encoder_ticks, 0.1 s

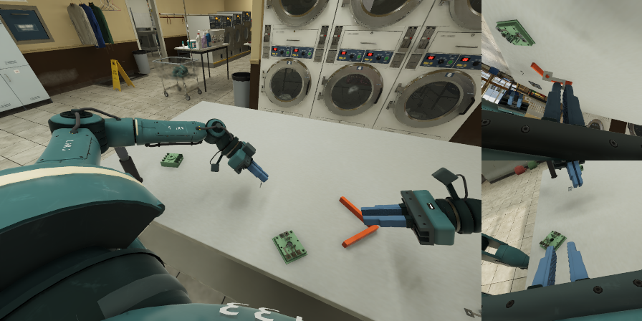R joints 73 31 -82 74 141 -69 101, 484 -13 144, -31 84 -44, 95 30 -9, 18. L joints 74 75 -89 99 -47 48 124, 470 268 112, 26 -73 -63, 85 48 -21, 6. Torso joints 327. Base. Head 39 38. Camera 96 55 508, 61 50 -61, 64 -77 0
2883,2404,1110,2886,3652,1268,3196,18,2891,2906,1035,3178,1515,2590,3463,6,327,0,0,2048,2497,2479

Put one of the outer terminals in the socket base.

2879,2403,1110,2886,3650,1273,3193,18,2828,2875,1067,3187,1631,2520,3335,7,328,0,0,2048,2496,2479
